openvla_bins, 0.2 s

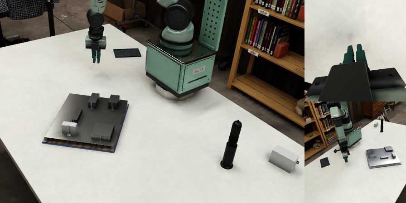R -278 -208 1749, -7 80 60, -100 -5 -5, 10. Camera 1687, 7 -82 -57

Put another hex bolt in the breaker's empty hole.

138 111 156 114 122 123 28
